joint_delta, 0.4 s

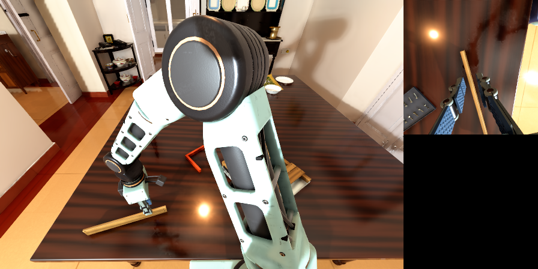R joints -34 26 24 118 -17 39 -39, 278 337 95, 0 -1 -100, -96 -29 0, 25. Torso joints 305. Base. Camera 5 135 690, 75 -1 -66, -1 -100 0

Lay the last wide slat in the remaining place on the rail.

R478511500479498506524500
